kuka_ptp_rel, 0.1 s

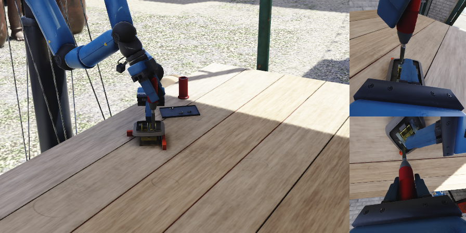R joints 7 25 96 8 -92 -14, 662 -259 182, 48 8 -87, -15 99 0, 38. L joints -33 28 54 56 -31 116, 612 -241 89, 44 -80 -41, -87 -49 0, 0. Torso joints 660. Base. Camera 1514 -1475 740, -50 77 -39, 84 54 -2

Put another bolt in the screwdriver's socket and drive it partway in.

R: PTP_REL {A1 0.05, A2 -0.20, A3 0.33, A4 0.03, A5 -0.13, A6 -0.03}
R: GRIP(28.0)
L: GRIP(0.2)
